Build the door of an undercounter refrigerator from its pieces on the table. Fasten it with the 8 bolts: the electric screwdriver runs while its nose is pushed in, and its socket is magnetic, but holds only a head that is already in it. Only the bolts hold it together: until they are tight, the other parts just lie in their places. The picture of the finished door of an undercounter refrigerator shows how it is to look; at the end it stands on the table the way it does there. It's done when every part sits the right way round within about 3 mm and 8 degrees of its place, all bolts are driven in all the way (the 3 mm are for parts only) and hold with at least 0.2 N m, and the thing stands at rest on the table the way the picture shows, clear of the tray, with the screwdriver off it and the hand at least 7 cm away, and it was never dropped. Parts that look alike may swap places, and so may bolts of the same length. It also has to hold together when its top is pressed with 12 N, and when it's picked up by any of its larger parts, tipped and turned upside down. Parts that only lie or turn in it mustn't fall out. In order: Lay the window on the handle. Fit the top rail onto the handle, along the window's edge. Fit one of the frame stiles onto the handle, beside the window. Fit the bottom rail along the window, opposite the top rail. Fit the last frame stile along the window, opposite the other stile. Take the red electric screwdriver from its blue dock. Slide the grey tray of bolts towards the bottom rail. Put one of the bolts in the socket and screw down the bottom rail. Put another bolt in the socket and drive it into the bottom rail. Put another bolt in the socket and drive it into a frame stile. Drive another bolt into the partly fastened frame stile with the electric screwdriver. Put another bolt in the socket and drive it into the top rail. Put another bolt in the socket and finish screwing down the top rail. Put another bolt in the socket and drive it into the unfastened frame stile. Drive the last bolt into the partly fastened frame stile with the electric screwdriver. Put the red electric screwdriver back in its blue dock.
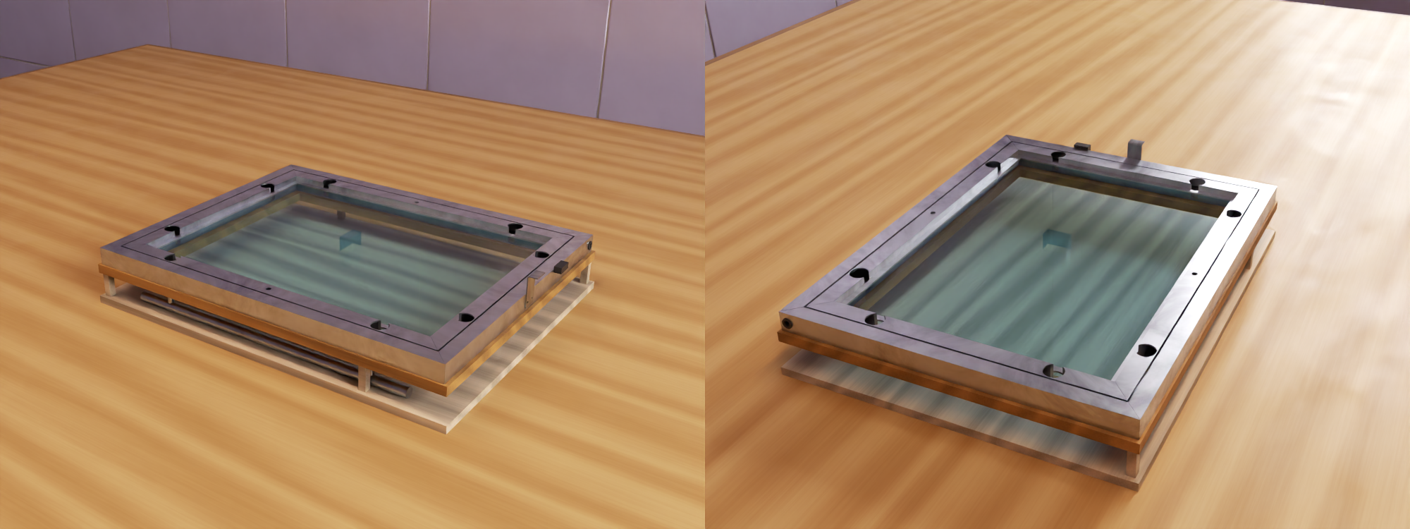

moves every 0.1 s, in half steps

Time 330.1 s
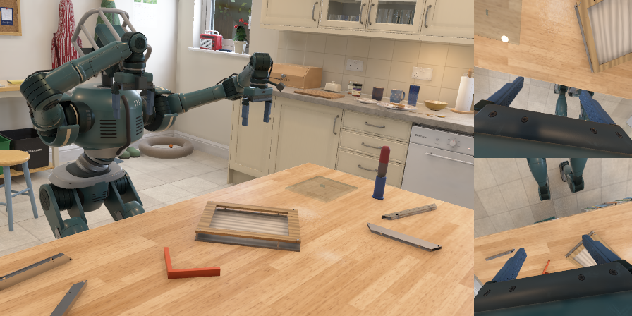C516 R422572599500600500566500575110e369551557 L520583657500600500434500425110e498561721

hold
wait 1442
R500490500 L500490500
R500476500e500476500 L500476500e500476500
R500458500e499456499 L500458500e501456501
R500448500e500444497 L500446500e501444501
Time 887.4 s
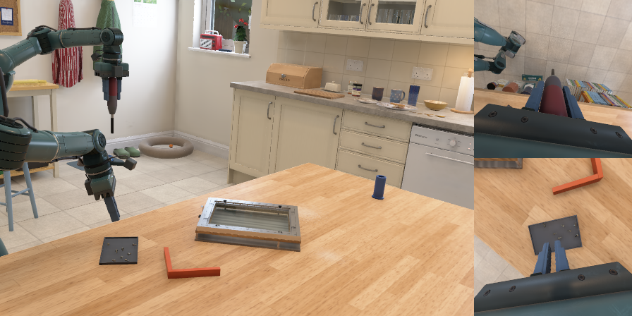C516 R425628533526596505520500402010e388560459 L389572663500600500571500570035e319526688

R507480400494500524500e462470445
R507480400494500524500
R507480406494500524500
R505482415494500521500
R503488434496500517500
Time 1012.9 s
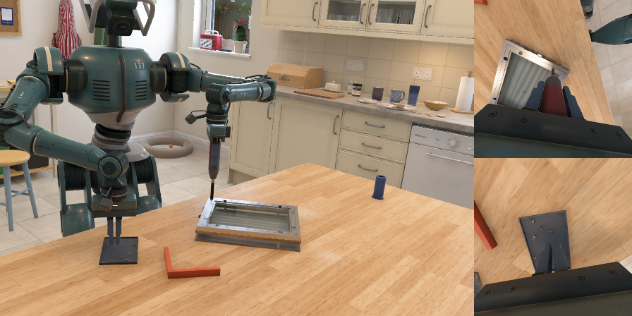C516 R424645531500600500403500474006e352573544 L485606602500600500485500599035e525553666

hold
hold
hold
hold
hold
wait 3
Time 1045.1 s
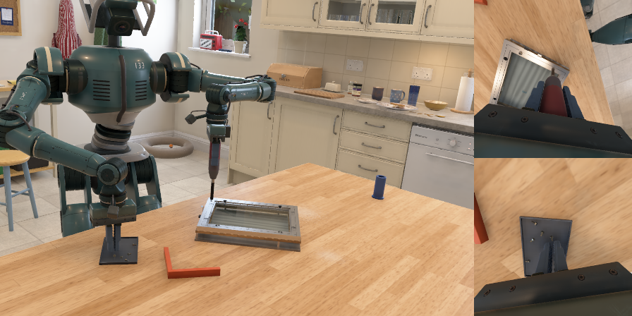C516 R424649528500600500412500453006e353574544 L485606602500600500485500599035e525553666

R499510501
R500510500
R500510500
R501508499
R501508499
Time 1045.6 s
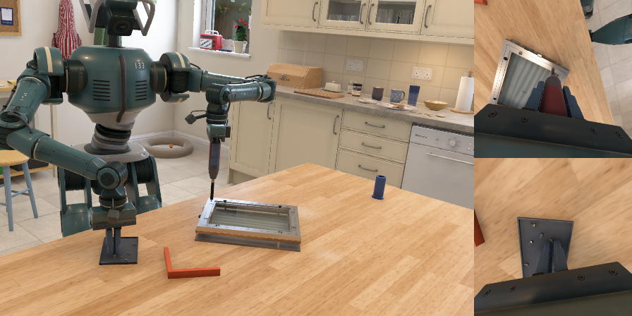C516 R424651528500600500412500453006e353575545 L485606602500600500485500599035e525553666

R500506500
R500506500
R501504499
R500500500
hold
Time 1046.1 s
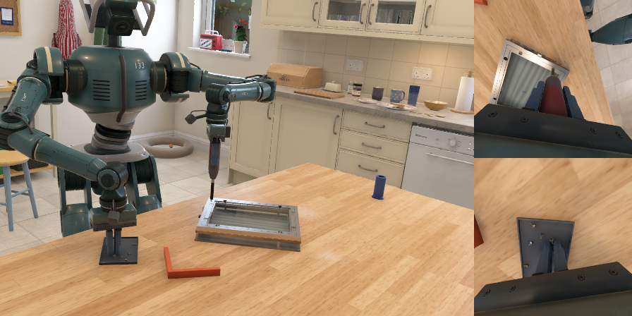C516 R424652528500600500412500453006e354576545 L485606602500600500485500599035e525553666

hold
hold
hold
hold
hold
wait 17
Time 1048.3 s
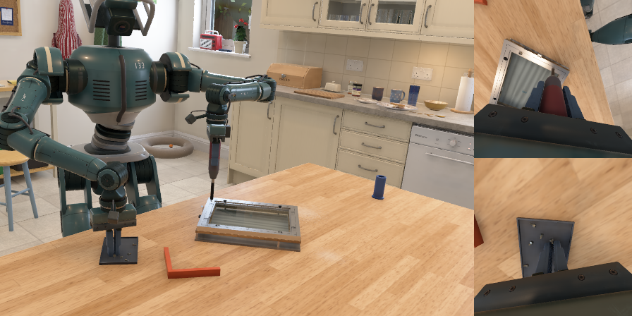C516 R424652528500600500412500453006e354576545 L485606602500600500485500599035e525553666

hold
hold
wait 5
R499500499500500500494
L500506500
L501512501
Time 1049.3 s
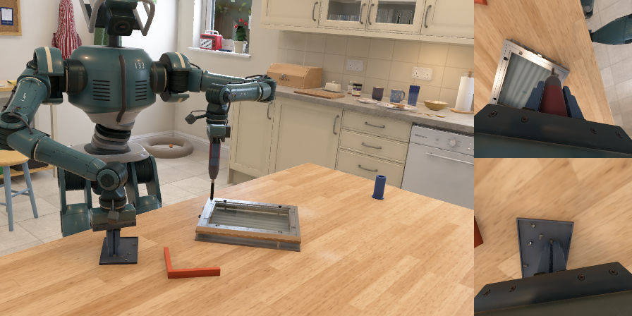C516 R424652528500600500412500453003e354576545 L485607601500600500485500599035e525553666

L501514501
L501510501
L500506500
L500504500
L500504500
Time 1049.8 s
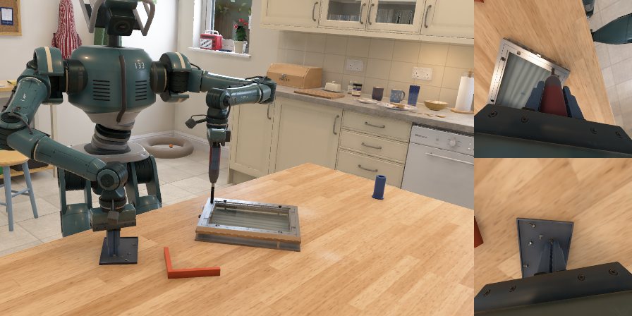C516 R424652528500600500412500453002e354576545 L485610602500600500485500599035e525554667

L500504500
L500502500
L500502500
hold
L500502500
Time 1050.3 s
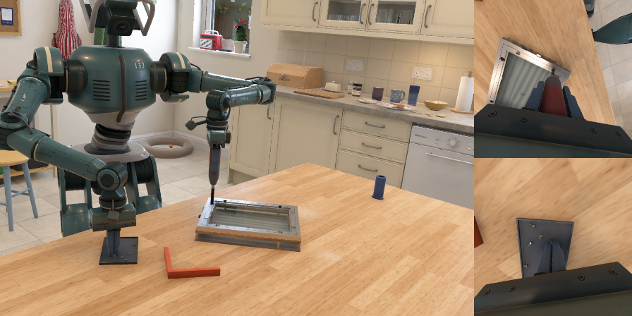C516 R424652528500600500412500453002e354576545 L485611602500600500485500599035e524554667

L499502499
L497502500
L499504501
hold
L500506500
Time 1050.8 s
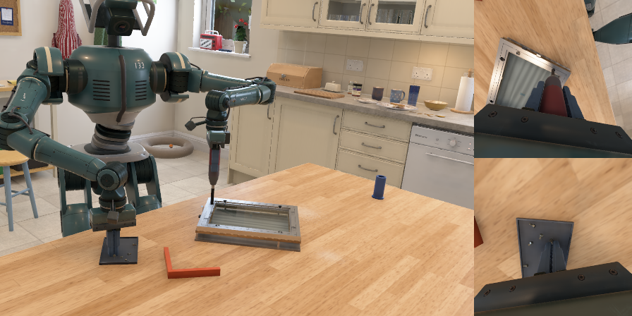C516 R424652528500600500412500453002e354576545 L485611602500600500484500599035e524554666

hold
R501500499
L499504501
hold
hold
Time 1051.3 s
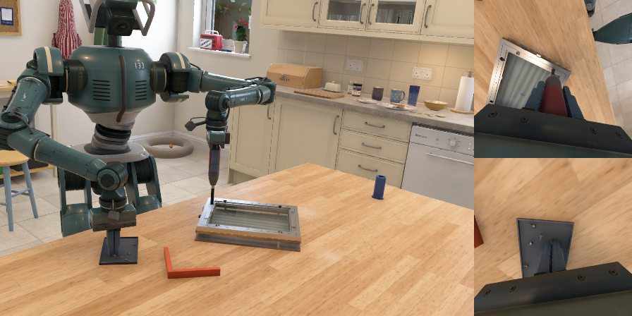C516 R424652528500600500412500453002e354576545 L485611602500600500484500599035e524555666

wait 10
L500502503
L497500503
L497500503
L499500501
L499494501
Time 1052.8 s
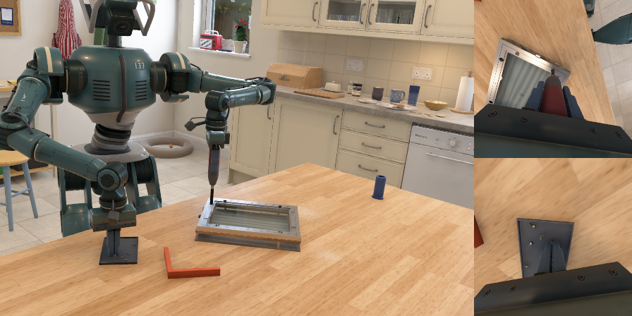C516 R424652528500600500412500453002e354576545 L485611602500600500485500599035e524555667

L499494499
hold
L500498497
hold
L500500500
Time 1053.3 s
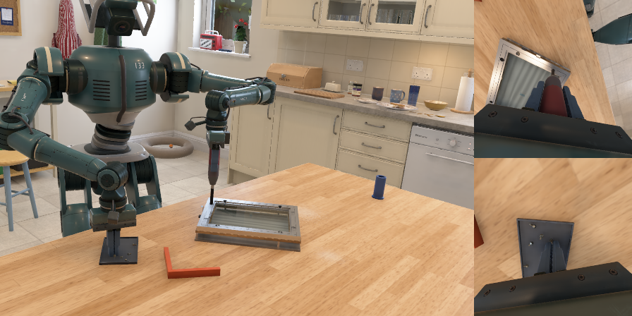C516 R424652528500600500412500453002e354576545 L485611602500600500484500599035e524555666

L501500501
hold
hold
L501500501
hold
L499500501
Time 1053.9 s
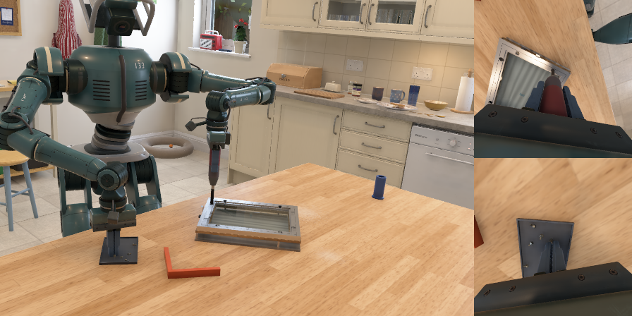C516 R424652528500600500412500453002e354576545 L485612602499600500485500599035e524555667

hold
hold
L499498499
hold
L499500499
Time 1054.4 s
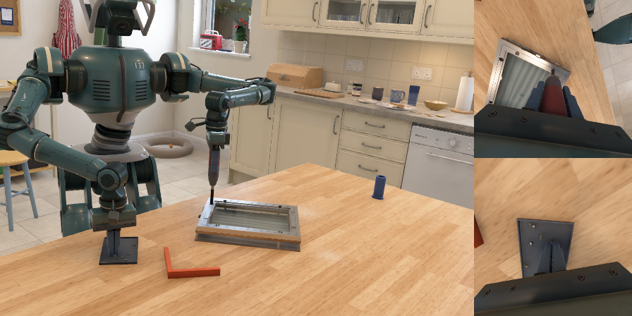C516 R424652528500600500412500453002e354576545 L485612602500600500485500599035e524555666

L499500499
L500500497
hold
L500498500
hold
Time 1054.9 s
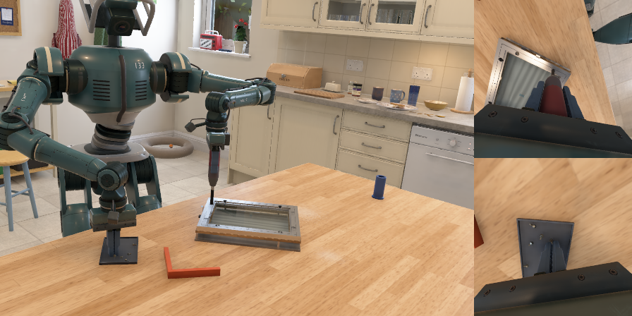C516 R424652528500600500412500453002e354576545 L485612602500600501485499599035e524555666

hold
L500498500
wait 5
R500496500
R500488500 L500500500
R501476501499498499500 L500502500
R507466507498490494500 L500504500
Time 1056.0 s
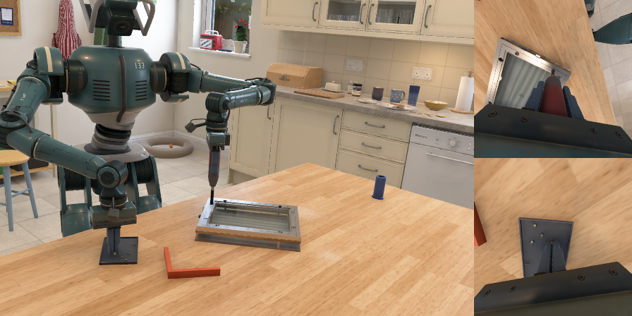C516 R424649528501600499412500452002e353575545 L485613602500600501485499599035e524555666

R513462512496482493500 L500506500
R519470518495472488500 L500510500
R519480521494468487500 L500512500
R517488522494466487500
R517488522494466487500 L500508500
